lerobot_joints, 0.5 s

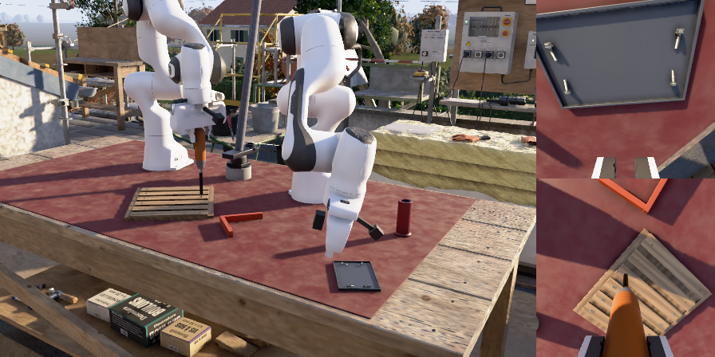R joints 28 8 30 127 -4 44 -19, 352 109 992, 1 5 -100, 99 -17 0, 34. L joints -24 34 -10 112 27 40 62, 571 683 833, 8 -18 -98, 90 45 -1, 16. Camera 1626 1195 1341, -80 -52 -28, -55 84 1
{"right_j1.pos": 27.9, "right_j2.pos": 7.8, "right_j3.pos": 30.3, "right_j4.pos": 126.6, "right_j5.pos": -4.0, "right_j6.pos": 43.8, "right_j7.pos": -19.4, "right_grip.pos": 43, "left_j1.pos": -24.2, "left_j2.pos": 33.5, "left_j3.pos": -10.1, "left_j4.pos": 112.1, "left_j5.pos": 26.9, "left_j6.pos": 40.0, "left_j7.pos": 62.1, "left_grip.pos": 20}

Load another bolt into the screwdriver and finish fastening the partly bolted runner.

{"right_j1.pos": 27.9, "right_j2.pos": 7.7, "right_j3.pos": 30.3, "right_j4.pos": 126.6, "right_j5.pos": -3.9, "right_j6.pos": 44.0, "right_j7.pos": -19.5, "right_grip.pos": 31, "left_j1.pos": -20.0, "left_j2.pos": 43.3, "left_j3.pos": -17.3, "left_j4.pos": 101.3, "left_j5.pos": 20.0, "left_j6.pos": 38.6, "left_j7.pos": 73.0, "left_grip.pos": 20}
